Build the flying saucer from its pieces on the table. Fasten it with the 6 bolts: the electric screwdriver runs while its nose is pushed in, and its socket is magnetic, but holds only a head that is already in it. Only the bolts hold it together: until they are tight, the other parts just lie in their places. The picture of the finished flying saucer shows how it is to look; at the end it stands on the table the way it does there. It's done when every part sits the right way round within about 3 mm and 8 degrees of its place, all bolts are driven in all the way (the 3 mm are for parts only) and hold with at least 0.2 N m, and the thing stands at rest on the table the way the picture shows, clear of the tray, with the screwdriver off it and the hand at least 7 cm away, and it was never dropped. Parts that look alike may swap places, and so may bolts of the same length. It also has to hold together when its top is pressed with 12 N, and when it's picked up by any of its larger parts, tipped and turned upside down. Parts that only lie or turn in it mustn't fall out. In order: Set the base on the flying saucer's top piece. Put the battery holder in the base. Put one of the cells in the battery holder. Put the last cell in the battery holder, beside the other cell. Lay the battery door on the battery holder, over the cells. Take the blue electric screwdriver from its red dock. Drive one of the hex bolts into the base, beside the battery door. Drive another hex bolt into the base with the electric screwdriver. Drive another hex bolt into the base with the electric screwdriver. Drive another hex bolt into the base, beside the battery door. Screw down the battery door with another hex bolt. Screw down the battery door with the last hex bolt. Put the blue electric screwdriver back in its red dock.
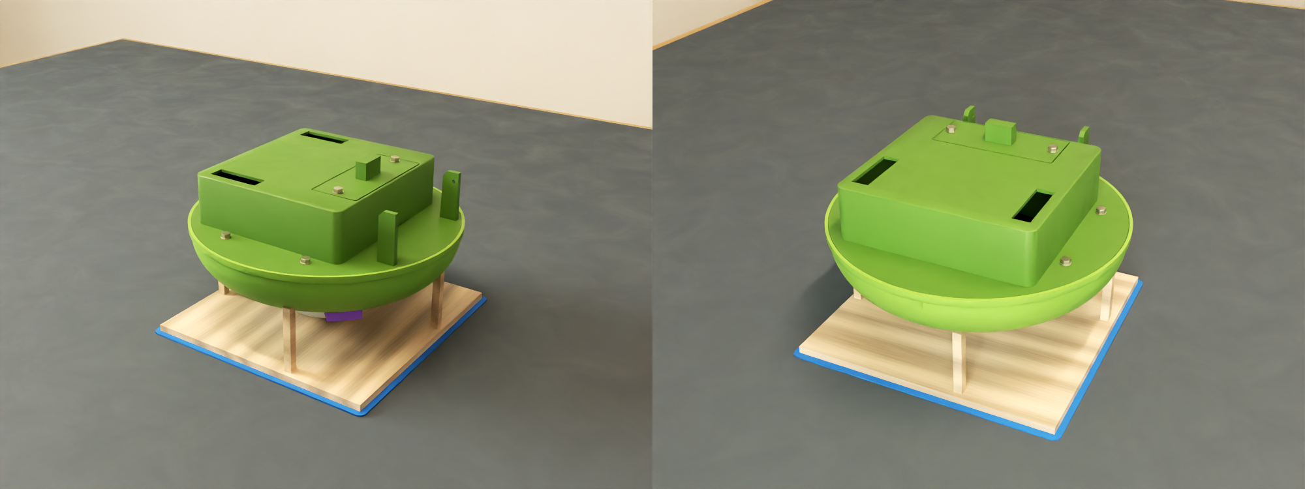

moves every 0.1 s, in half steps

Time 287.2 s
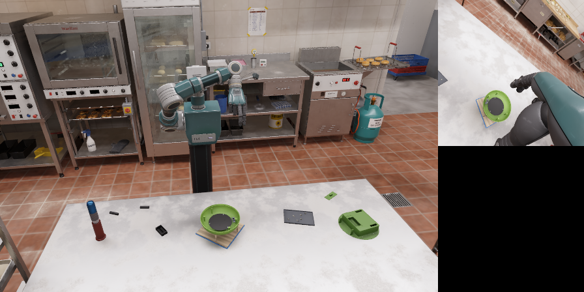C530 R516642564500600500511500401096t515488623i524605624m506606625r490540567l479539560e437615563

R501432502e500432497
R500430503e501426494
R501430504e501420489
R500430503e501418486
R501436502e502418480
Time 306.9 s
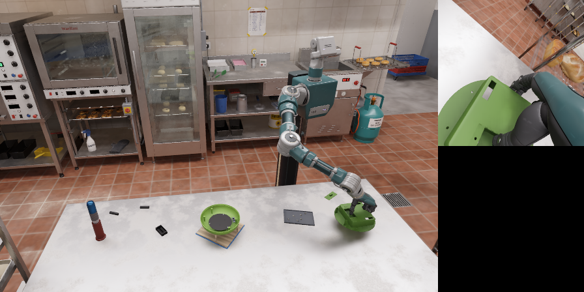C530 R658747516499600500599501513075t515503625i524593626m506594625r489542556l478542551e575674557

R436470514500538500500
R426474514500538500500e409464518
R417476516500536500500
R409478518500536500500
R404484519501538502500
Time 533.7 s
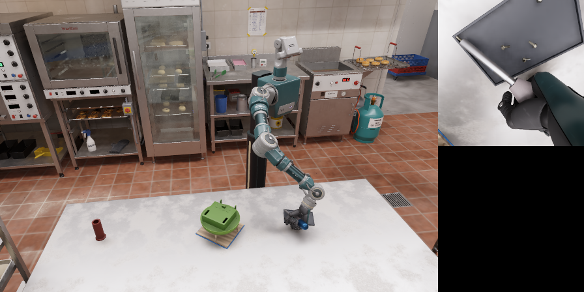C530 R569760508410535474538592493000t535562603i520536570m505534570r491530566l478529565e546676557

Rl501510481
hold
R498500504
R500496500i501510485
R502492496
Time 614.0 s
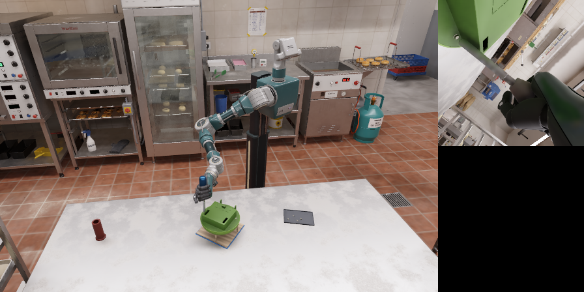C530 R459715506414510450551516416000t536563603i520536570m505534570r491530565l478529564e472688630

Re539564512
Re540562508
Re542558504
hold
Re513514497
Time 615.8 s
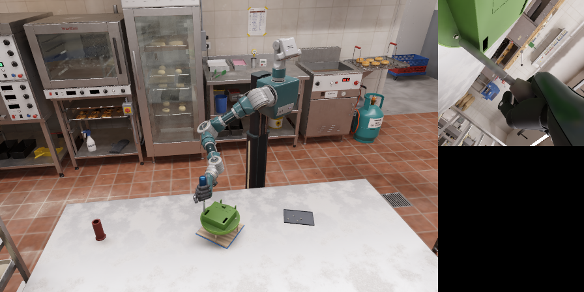C530 R459715506414510450551516416000t535563603i520536570m506534570r491530565l479529564e475694632

hold
hold
hold
Rm499512490
hold
hold
hold
hold
hold
hold
hold
hold
hold
hold
hold
Rl499510484
hold
hold
hold
Rm500513490l500510484
hold
Ri501509485
hold
hold
hold
hold
hold
hold
hold
hold
hold
hold
Rl501510484
hold
hold
hold
Rl500510484
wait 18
Rl499510484
hold
hold
hold
hold
hold
Rl500510484e493490495
Rm500512490e481468490
Re472448484
Re471438480
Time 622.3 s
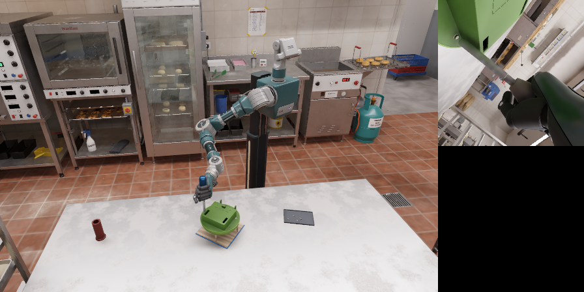C530 R459715506414510450551516416000t535563603i520536570m506534570r491530565l478529564e472689630

Re472436476
Re476436474
Re484450477
hold
hold
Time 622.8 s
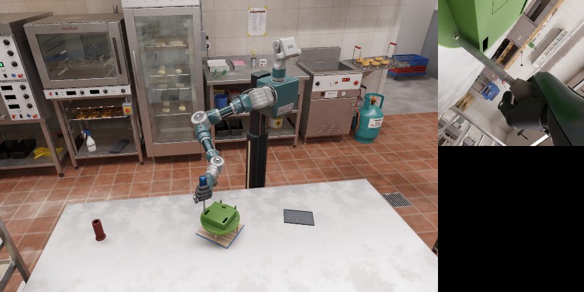C530 R459715506414510449552516416000t535563603i520536570m506534570r491530565l478529564e467676626

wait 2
Rl501510484
R501494502
R503480503
R503464503
R503448503
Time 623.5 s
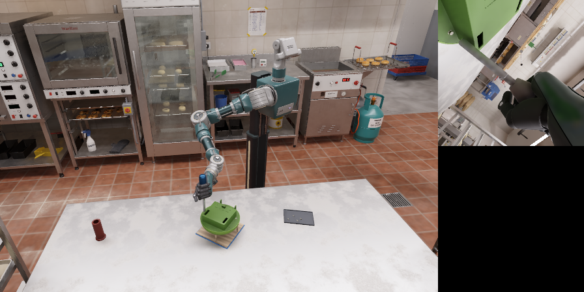C530 R459711506414510450551516416000t535563603i520536570m506534570r491530565l479529564e467674627

R501442502
R501450502
R501466502
R503482500l500510484
hold
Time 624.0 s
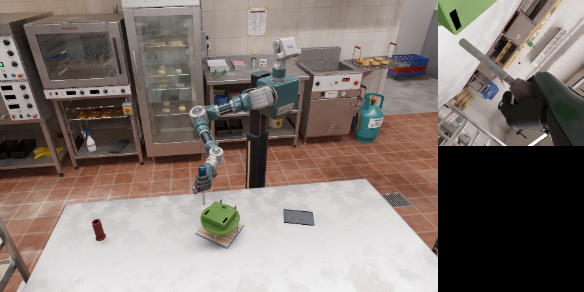C530 R459701506414511449552516416000t535563603i520536570m506534570r491530565l479529564e465669627

hold
hold
hold
B502494500
B506485501
B511474502
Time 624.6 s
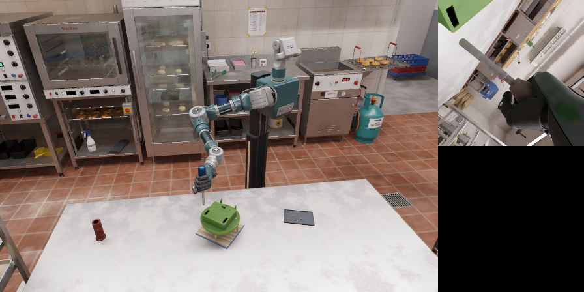C530 R458701505414510449552516416000t535563603i520536570m506534570r491530565l479529564e463669625

B514467503
B515466503
B513471502
Rl499510485 B508481501
B503492500
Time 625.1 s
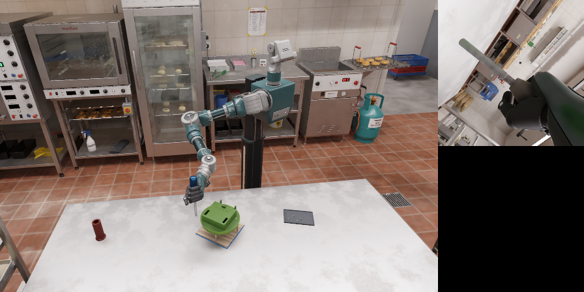C530 R451702488415511449552516416000t535563603i520536570m506534570r491530565l479529564e456669610

hold
Rm499512490
hold
hold
Rl500510484
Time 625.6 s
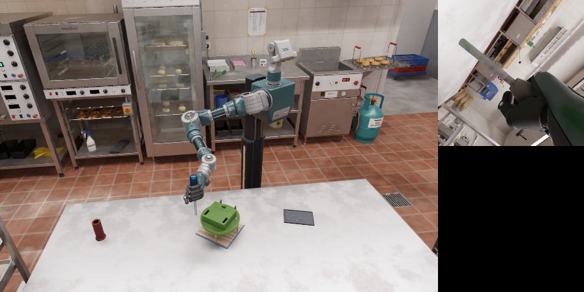C530 R451701489415510449552516416000t535563603i520536570m505534570r491530565l478529564e456669610

hold
R503496503
hold
hold
hold
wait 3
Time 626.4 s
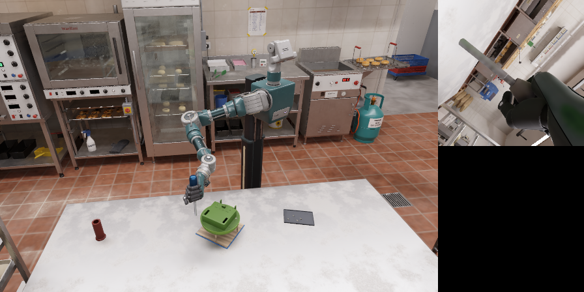C530 R451701489415510449552516416000t535563603i520536570m505534570r491530565l478529564e455669610

Re507524505
Re512544511
Rl501510484e515552511
Re515550509
Rm500513490e515538506
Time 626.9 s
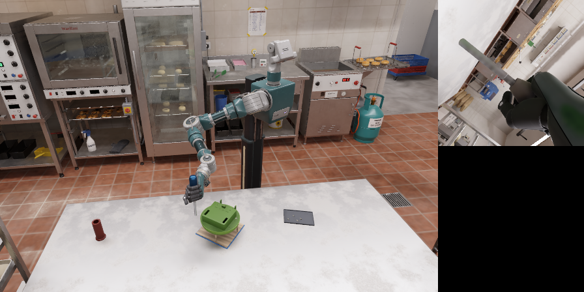C530 R451701489415510449552516416000t535563603i520536570m505534570r491530565l479529564e458679612

hold
hold
hold
Rl500510484
hold
Rr499513488
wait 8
Rr498513489
hold
Rl499509483
hold
hold
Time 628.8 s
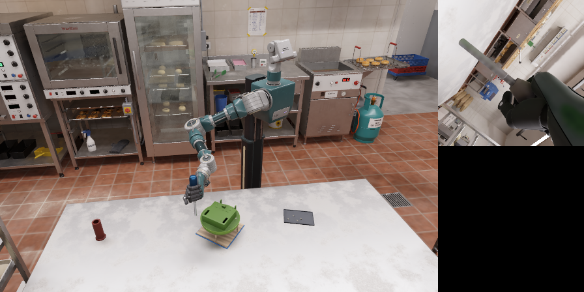C530 R451701489415510449552516416000t535563603i520536570m505534570r491530565l479529564e459681613

Rl500510484
hold
hold
hold
hold
hold
hold
hold
Rr498514489
hold
Rl501510484
hold
hold
hold
hold
hold
hold
Rr499514489
Rl500510484
hold
hold
hold
hold
hold
hold
hold
hold
hold
hold
Rr498514489
Rm500512490
hold
hold
hold
hold
Rl499510484
hold
hold
Rl500510484
hold
hold
hold
hold
hold
hold
hold
hold
hold
hold
hold
hold
hold
hold
hold
hold
Rl501510484
Rm499513491
hold
hold
Rl500510484
hold
hold
Rm500512490
Rr498513489
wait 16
Rl499510484
hold
hold
hold
hold
hold
hold
Rl500510484
hold
hold
hold
hold
hold
Rr499514489
Rl501510484
hold
hold
hold
hold
hold
hold
hold
hold
hold
hold
Rl500510485
Rr498514489
hold
hold
hold
hold
hold
hold
hold
Rl499510484
hold
hold
hold
Rl500510484
Rr498513489
hold
hold
hold
hold
hold
hold
hold
hold
hold
hold
hold
hold
hold
Rl501510484
hold
hold
hold
hold
hold
hold
hold
hold
Rl500510484
hold
hold
Rr499513489
hold
hold
hold
hold
hold
hold
hold
Rl499509483
hold
hold
hold
hold
Rl500510484
hold
hold
hold
hold
Rl501510484
hold
hold
hold
hold
hold
Ri501510486
Rr498513489l500510484
hold
hold
hold
hold
hold
hold
hold
hold
hold
hold
hold
hold
hold
hold
Rl499510484
hold
hold
Rl500510484
hold
Ri501509485
hold
hold
hold
hold
hold
hold
hold
hold
hold
hold
hold
hold
Rl501510484
hold
Rr499514489
hold
Rl500510484
hold
hold
hold
hold
hold
Rm499512490r498514489
hold
hold
hold
hold
hold
hold
hold
hold
Rm500512490
hold
hold
R506494501502498499500
R520484502500490500500
R538470502500482500500
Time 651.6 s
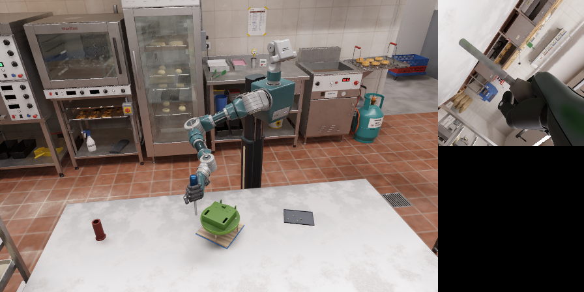C530 R452700489416510447554516418000t535563603i520536570m505534569r491530565l479529564e459680613

R560464507500474497500l499510484
R579462510500468497500
R592470515500464500500
R598478515500466500500
R602486514502468499500e496488501
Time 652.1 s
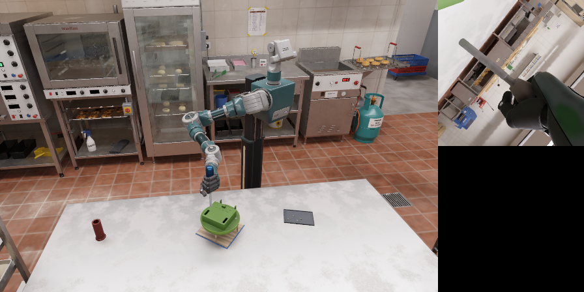C530 R473693491434510426575516436000t535563603i520536570m505534569r491530565l478529563e456672617

R605488514502468499500
R604492516502468499500l500510484
R602496517500470500500
R604500516499470498500
R607502513500470497500
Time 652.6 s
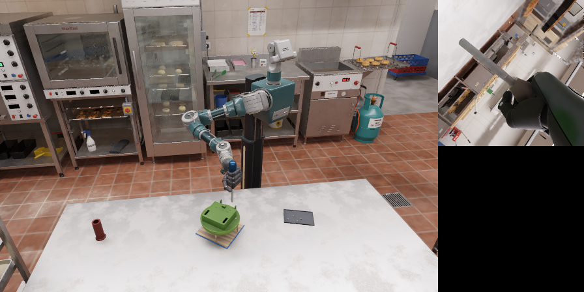C530 R501691494457510410590516458000t535563603i520536570m505534569r491530565l478529563e456671615

R605504517502472499500
R603506518502472499500r498513489
R600512521502472499500
R600516521502470499500
R599522522502472499500
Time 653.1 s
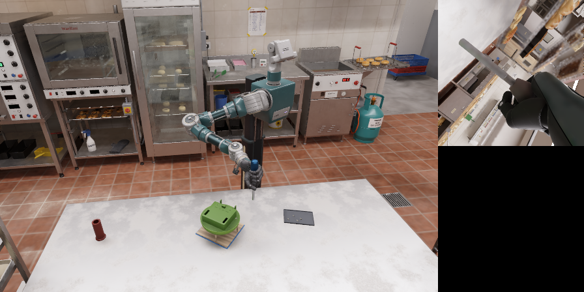C530 R528694498481510402597515482000t535563603i520536570m505534569r491530565l478529563e457672607

R593522522500474500500e512516464
R575520519501478502500l501510484
R557518515503482500500
R547518513503484500500e503484466
R547518510502484499500e502440439
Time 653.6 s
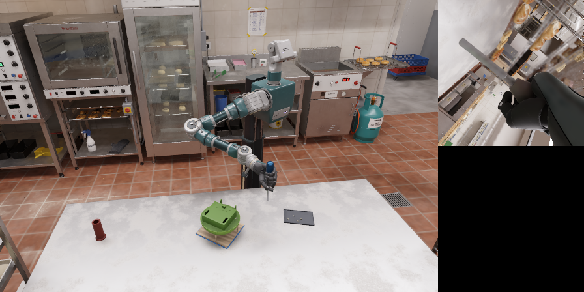C530 R546699502497510401599516499000t535563603i520536570m505534569r491530565l479529564e459674598

R556524511502482499500e509408410
R564530515502480499500m500513491e525410399
R571538517503480500500e543426395
R576546517501476502500e562440389
R578558519501474502500
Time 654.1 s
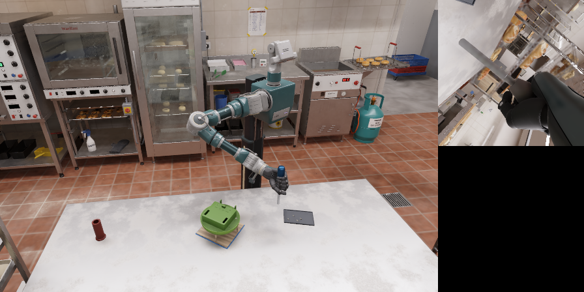C530 R564709505517510402597516518000t535563603i520536570m506534570r491530565l479529563e468653572

R573570520502474499500e582484404
R561578520502476499500i500510486l500510485e575512425
R549582519501478502500e562534446
R537572516501482502500e547542466
R526554512503486500500e532538482
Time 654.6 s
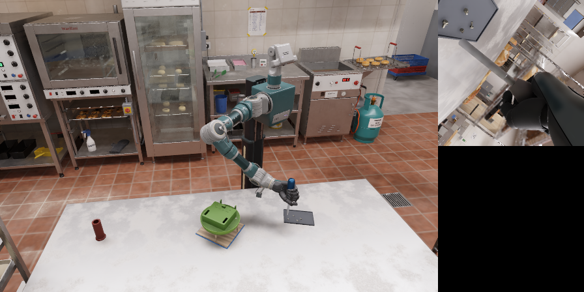C530 R580729509537510408591516538000t535563603i519536570m506535569r491530565l479530563e486656553

R515534509503492500500
R507516505
hold
Ri501509486m499512490
Rr498514490
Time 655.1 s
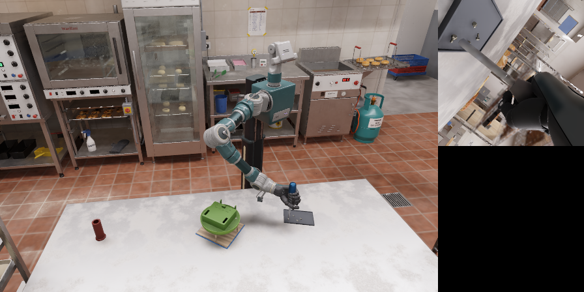C530 R582734510540511409590515541000t535563603i519536570m506535569r491530565l479530563e489659551

Rl499510485
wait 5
Rl500510484
Rr499513489e494508505
Rm500512491e486516511
Re481520518
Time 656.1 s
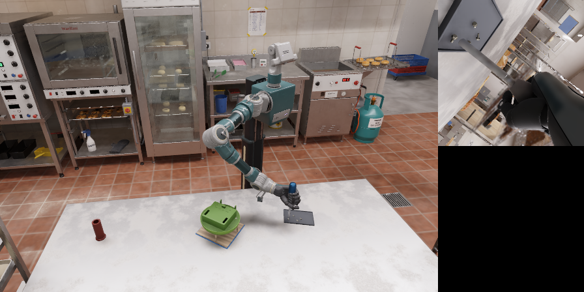C530 R582734510540511409590515541000t535563603i520536570m505534569r491531565l478529563e488661552

Re481520518
Re486518517
Re486518517
Re487516516
Re487518513
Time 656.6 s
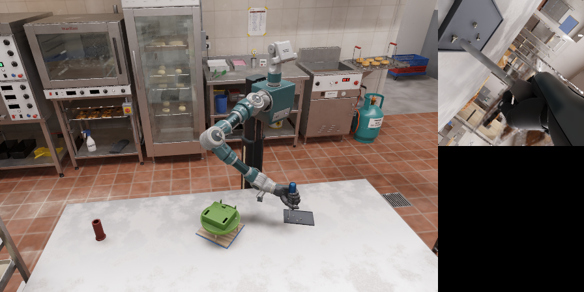C530 R582734510540511409590516541000t535563603i520536570m505534569r491531565l478529563e484665556

Re489516515
Re489516515
Re489516515
R501498504e491516515
Ri501509485e491514515
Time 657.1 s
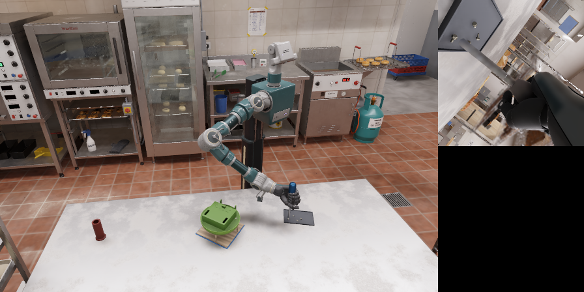C530 R582734510540511409590516541000t535563603i520536570m505534569r491531565l478529563e481669560

R501498504500500500500l501510484e491516515
Re490520516
Re490518516
Re491518518
Re492518519
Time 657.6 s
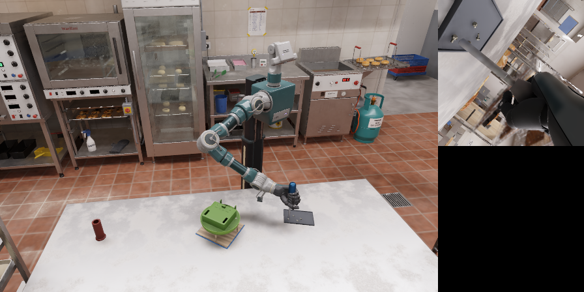C530 R582734510540511409590516541000t535563603i520536569m505534569r491531565l479530563e478674564

hold
Re496510508
R501496502l500509484
hold
hold
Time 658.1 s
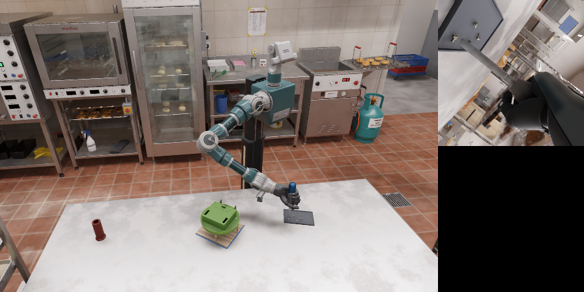C530 R582734510540511409590516541000t535563603i520536570m506534569r491531565l479529563e477677567

hold
hold
Rm500512490r498513490
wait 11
Rm499512491
hold
hold
hold
hold
hold
hold
hold
hold
hold
hold
Rm500513491
hold
hold
hold
hold
hold
Ri502509486m500512491
hold
hold
Ri501509486
hold
hold
hold
hold
hold
hold
hold
Rm499512490
hold
Rr499513489
hold
Ri500509486
hold
hold
hold
hold
hold
hold
Rr498513490
hold
hold
hold
Rm500513491
hold
hold
Ri501509486
hold
R500502503
R500508503
R500510503
